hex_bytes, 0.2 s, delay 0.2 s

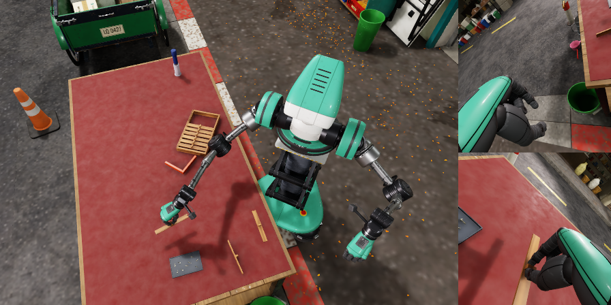R -306 1474 598, -6 100 -3, -90 -6 -44, 0, tips 16 37 125, 17 55 126, 6 44 65, -10 42 57, -21 41 52. L 457 1318 402, -1 100 0, 67 0 75, 14, tips 15 -26 124, 15 -67 126, 6 -43 75, -10 -40 66, -21 -39 59. Base. Camera 1579, -1 83 56, 100 2 0

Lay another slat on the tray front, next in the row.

800800800800800800FFF800800800800800800800800800800800800800800800800800800800800800DA080080080080080080080080080080080080080080080079F7AE80D
